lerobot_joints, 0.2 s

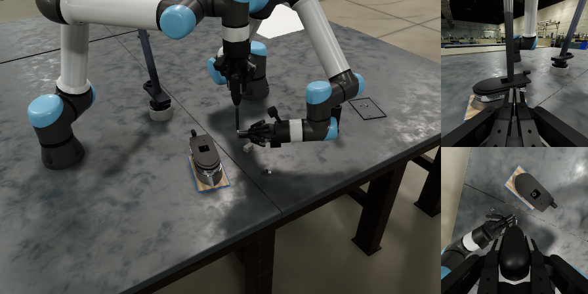R joints 43 20 71 92 90 108, 436 115 307, -1 -1 -100, -91 -42 1, 35. L joints -5 32 104 55 41 6, 444 137 115, -57 -82 -10, -82 57 0, 2. Camera 1306 -400 865, -70 36 -62, 49 87 -5
{"right_j1.pos": 43.1, "right_j2.pos": 20.4, "right_j3.pos": 71.5, "right_j4.pos": 91.6, "right_j5.pos": 89.8, "right_j6.pos": 108.1, "right_grip.pos": 42, "left_j1.pos": -5.2, "left_j2.pos": 32.4, "left_j3.pos": 104.4, "left_j4.pos": 55.3, "left_j5.pos": 40.7, "left_j6.pos": 6.4, "left_grip.pos": 2}

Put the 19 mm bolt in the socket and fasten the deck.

{"right_j1.pos": 43.5, "right_j2.pos": 20.7, "right_j3.pos": 72.0, "right_j4.pos": 92.4, "right_j5.pos": 89.8, "right_j6.pos": 108.5, "right_grip.pos": 0, "left_j1.pos": -5.2, "left_j2.pos": 32.4, "left_j3.pos": 104.4, "left_j4.pos": 55.3, "left_j5.pos": 40.6, "left_j6.pos": 6.4, "left_grip.pos": 0}
